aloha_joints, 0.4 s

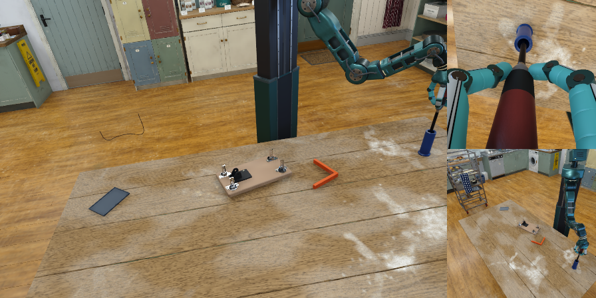R joints -18 32 92 15 -83 162, 568 190 246, 3 3 -100, -77 -63 -5, 23, tips 0 -21 152, 16 9 150, -18 10 151. Torso joints 755. Base. Camera 897 -1123 870, -67 48 -56, 64 76 -11
[-0.312, 0.554, 1.603, 0.258, -1.455, 2.831, 0.16, 0.000, -0.021, 0.152, 0.016, 0.009, 0.150, -0.018, 0.010, 0.151, 0.755, 0.000, 0.000, 0.000]

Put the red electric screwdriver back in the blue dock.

[-0.311, 0.508, 1.513, 0.265, -1.322, 2.793, 0.06, 0.000, 0.001, 0.140, -0.009, -0.005, 0.134, 0.008, -0.007, 0.133, 0.755, 0.000, 0.000, 0.000]
